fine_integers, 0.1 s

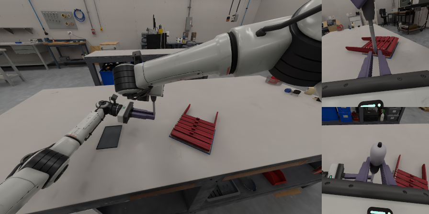R 609 51 224, 83 -14 -54, -17 -99 0, 29. L 600 62 89, 1 -98 -18, -100 0 0, 17. Base. Camera 158 3 457, 82 3 -57, 4 -100 0
60933,5139,22388,26826,-2238,14572,2935,60013,6188,8859,13467,-13420,11212,1654,0,0,0

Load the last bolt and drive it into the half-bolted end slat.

60969,5104,22563,26799,-2254,14628,1954,59955,6193,8714,13473,-13405,11193,1654,-1,9,5
